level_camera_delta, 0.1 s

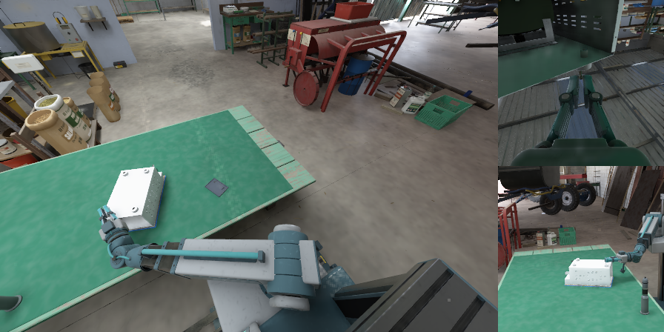R -587 631 299, -70 -7 71, -71 0 -71, 6. Base. Head -28 50. Camera 806, 0 76 65, 100 0 0

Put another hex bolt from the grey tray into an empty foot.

R500503498500500500494 B500500500
